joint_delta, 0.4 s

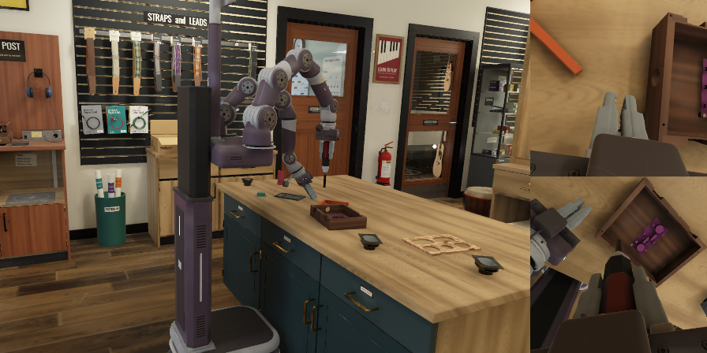R joints -16 23 24 92 0 41 -25, 451 -78 286, 0 0 -100, 66 -75 0, 31. L joints -24 40 56 82 0 -32 12, 453 13 76, 51 -23 -83, -25 -96 12, 8. Torso joints 798. Base. Camera -629 -1669 554, 43 88 -19, 90 -43 3

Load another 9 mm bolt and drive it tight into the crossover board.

R486499488488504521531469 L610510443499496692654501 B500500500
